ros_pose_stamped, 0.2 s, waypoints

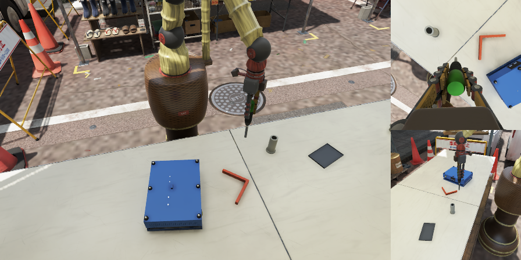R 506 243 297, 0 0 -100, 73 -69 0, 30. Base. Camera 1221 -124 961, -70 13 -70, 22 98 -4
pose: {position: {x: 0.5060, y: 0.2430, z: 0.2972}, orientation: {x: 0.918, y: 0.396, z: 0.002, w: 0.001}}
gripper: {position: 0.0300}
base: {forward: 0.0000, left: 0.0000, turn_left: 0.000}

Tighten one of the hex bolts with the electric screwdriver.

pose: {position: {x: 0.5061, y: 0.2423, z: 0.2983}, orientation: {x: 0.918, y: 0.396, z: 0.002, w: 0.000}}
gripper: {position: 0.0000}
base: {forward: 0.0001, left: -0.0252, turn_left: 0.000}
